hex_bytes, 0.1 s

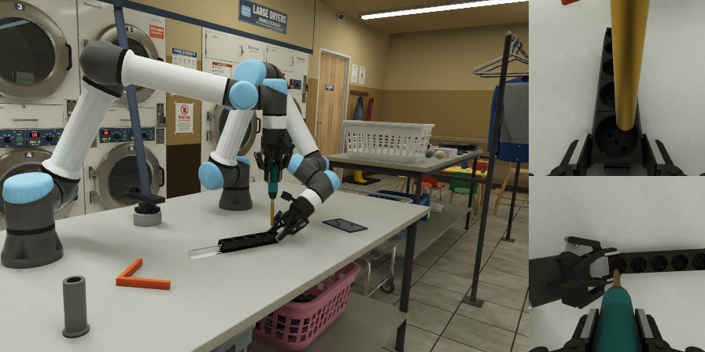R 36 207 1242, 2 100 4, -87 3 -50, 32. L 55 405 1252, -68 58 -46, -56 0 83, 46. Camera 1196, 1 17 99, 100 -4 0

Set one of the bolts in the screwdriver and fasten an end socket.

80E7F284E7E68127D2BCA80080180080080080080C
